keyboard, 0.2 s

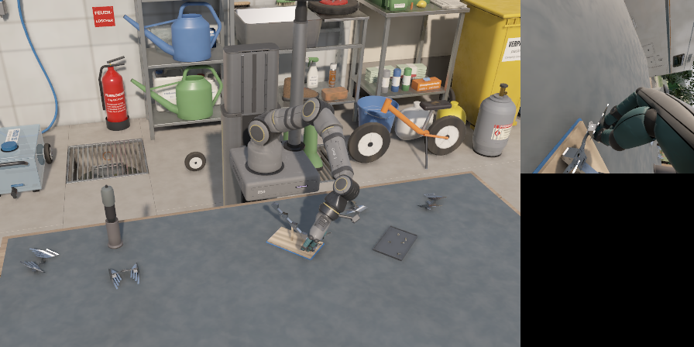R 159 1046 1299, -36 92 19, -49 -1 -87, 0, tips 13 34 104, 18 42 105, 4 46 105. Base. Camera 1843, 1 52 86, 100 -1 0

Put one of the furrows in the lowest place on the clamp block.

> r1 q1 l1
